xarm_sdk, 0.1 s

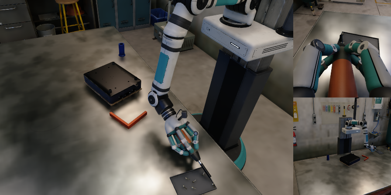R 482 347 69, -14 90 -40, 64 -23 -73, 31, tips 0 -21 145, 19 -6 146, 13 19 146, -15 21 146, -23 -7 145. Base. Camera 874 729 773, -34 -68 -65, -90 43 2
arm.set_servo_cartesian([482.4, 347.3, 68.7, -118.9, -33.2, 25.6])
arm.set_gripper_position(164)
arm.move_thumb(0.0, -21.4, 145.3)
arm.move_index(19.5, -5.8, 145.8)
arm.move_middle(12.7, 19.0, 145.9)
arm.move_ring(-15.1, 20.6, 146.1)
arm.move_little(-23.4, -6.8, 145.5)
base.move(0.0, 0.0, 0.0)

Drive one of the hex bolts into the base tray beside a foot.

arm.set_servo_cartesian([482.3, 346.9, 67.0, -119.0, -33.2, 25.5])
arm.set_gripper_position(83)
arm.move_thumb(-1.0, -5.0, 136.4)
arm.move_index(-10.4, 1.9, 124.9)
arm.move_middle(-4.0, 0.4, 131.8)
arm.move_ring(-0.9, -7.7, 126.9)
arm.move_little(9.7, 7.7, 118.6)
base.move(0.0, -0.3, 0.0)
